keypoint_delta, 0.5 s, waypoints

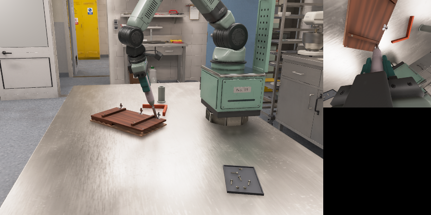R -62 258 1156, 23 92 31, 4 -33 94, 32. Camera 443, 0 29 96, 100 0 0

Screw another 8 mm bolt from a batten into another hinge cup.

R497497496502490531499511472
